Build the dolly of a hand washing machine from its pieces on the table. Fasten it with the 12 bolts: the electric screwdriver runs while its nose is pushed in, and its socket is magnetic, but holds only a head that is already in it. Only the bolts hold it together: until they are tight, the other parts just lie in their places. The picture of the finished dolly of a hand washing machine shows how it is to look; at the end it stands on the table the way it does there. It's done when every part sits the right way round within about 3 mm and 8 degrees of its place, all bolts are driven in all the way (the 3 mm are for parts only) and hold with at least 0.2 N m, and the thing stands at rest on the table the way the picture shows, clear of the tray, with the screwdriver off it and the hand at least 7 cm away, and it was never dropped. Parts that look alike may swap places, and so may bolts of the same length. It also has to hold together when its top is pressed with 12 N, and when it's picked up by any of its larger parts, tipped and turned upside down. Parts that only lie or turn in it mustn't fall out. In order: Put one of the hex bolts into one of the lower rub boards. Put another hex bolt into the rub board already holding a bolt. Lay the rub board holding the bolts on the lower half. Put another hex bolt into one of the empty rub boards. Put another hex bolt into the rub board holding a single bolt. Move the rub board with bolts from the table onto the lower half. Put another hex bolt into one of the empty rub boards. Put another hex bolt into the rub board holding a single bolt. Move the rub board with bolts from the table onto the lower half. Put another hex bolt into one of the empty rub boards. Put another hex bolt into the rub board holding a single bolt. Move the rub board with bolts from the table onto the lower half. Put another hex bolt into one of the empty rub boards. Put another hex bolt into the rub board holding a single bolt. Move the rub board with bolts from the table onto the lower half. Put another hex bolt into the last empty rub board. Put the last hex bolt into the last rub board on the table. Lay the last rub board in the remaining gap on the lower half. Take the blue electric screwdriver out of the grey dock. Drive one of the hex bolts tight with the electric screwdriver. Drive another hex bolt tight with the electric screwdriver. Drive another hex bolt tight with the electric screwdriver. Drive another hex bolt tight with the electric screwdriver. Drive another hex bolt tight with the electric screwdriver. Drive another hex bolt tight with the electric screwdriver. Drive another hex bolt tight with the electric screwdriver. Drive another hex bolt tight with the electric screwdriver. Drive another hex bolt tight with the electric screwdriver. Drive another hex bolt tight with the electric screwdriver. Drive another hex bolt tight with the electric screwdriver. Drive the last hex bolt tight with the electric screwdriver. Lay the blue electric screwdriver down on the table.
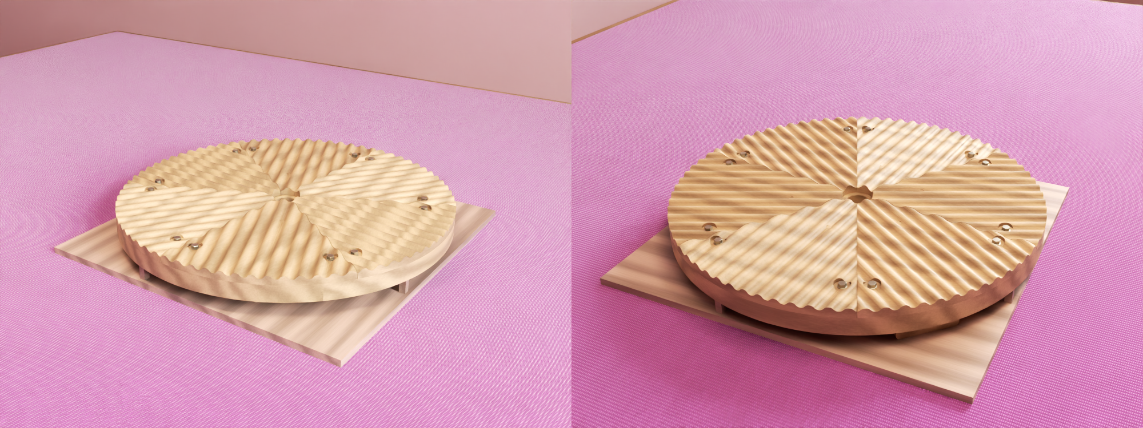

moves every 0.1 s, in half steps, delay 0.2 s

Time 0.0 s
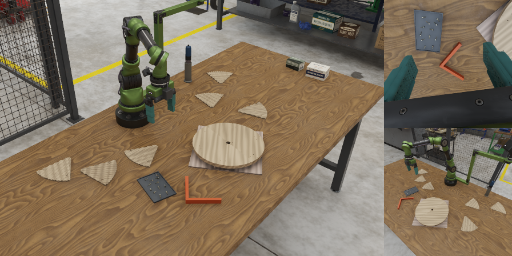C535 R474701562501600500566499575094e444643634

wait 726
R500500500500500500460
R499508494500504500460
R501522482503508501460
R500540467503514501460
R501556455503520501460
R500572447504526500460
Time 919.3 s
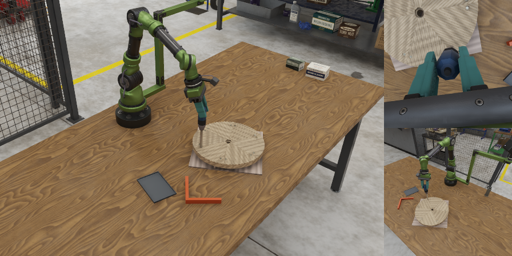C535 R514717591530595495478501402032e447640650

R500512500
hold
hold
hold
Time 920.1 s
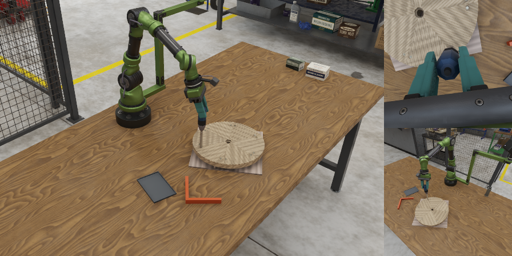C535 R514717591530595495478501402032e448640650

R498512501
hold
hold
R500510500
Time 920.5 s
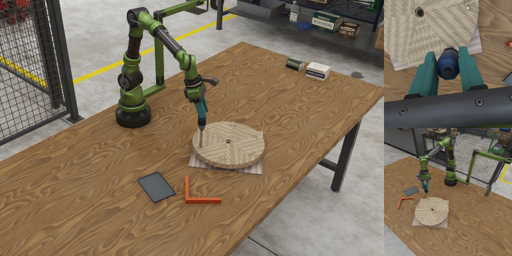C535 R514717591530595495478501402032e447640650

hold
R500512500
hold
hold
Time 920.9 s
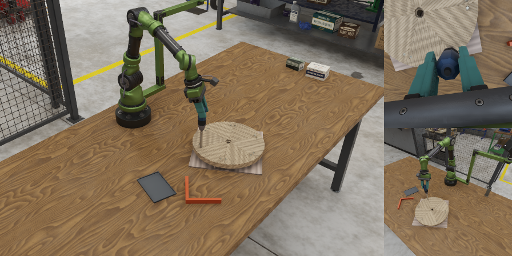C535 R514717591530595495478501402032e447640650

hold
hold
hold
R500510500
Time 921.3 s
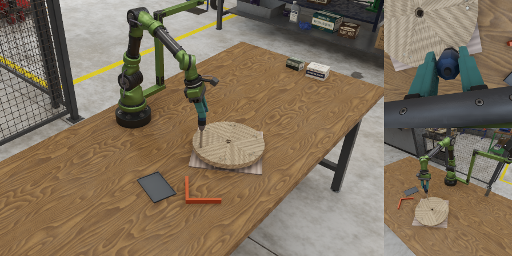C535 R514717591530595495478501402032e447640650

hold
R500512500
hold
hold
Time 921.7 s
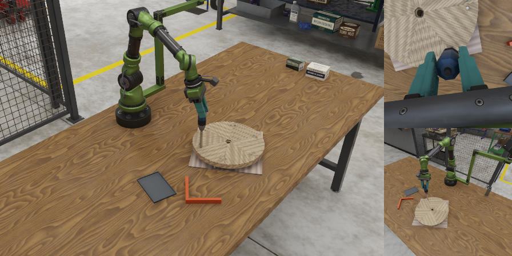C535 R514717591530595495478501402032e448640650

hold
hold
hold
R500510500
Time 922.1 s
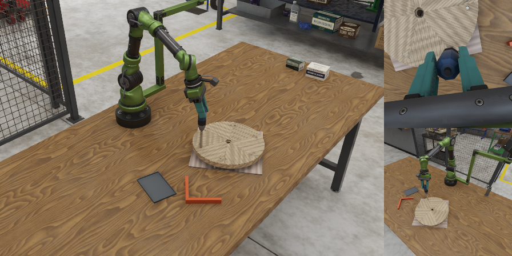C535 R514717591530595495478501402032e448640650

hold
hold
hold
hold
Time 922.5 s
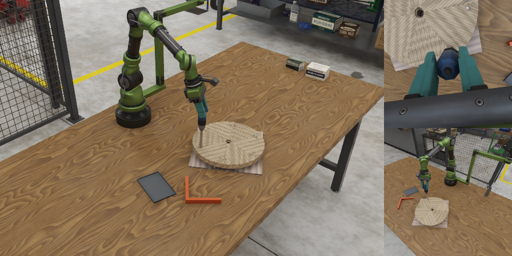C535 R514717591530595495478501402032e448640650

hold
hold
hold
hold
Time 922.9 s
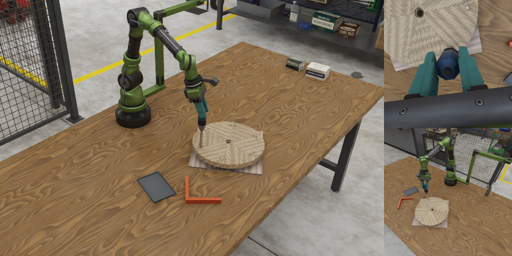C535 R514717591530595495478501402032e448640650

hold
hold
hold
hold
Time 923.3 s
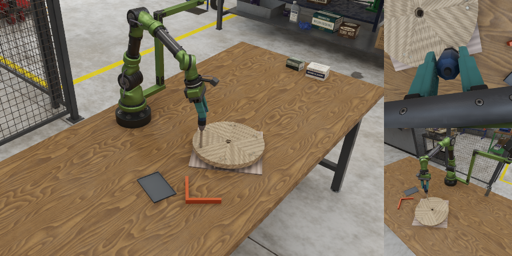C535 R514717591530595495478501402032e448640650

hold
hold
hold
hold
